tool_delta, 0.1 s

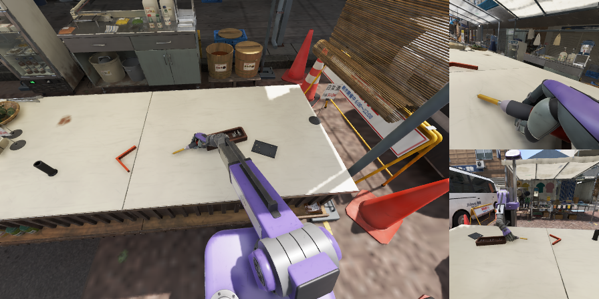R -193 868 663, -55 83 -7, -51 -27 82, 13, tips 15 32 121, 21 63 123, 4 58 122, -12 57 120, -27 59 108. Base. Head -5 54. Camera 1653, 0 81 59, 100 0 0

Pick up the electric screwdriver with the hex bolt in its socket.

R500500501500500500487t502512496i500491498m500500500r500500500l500500500 B500500500
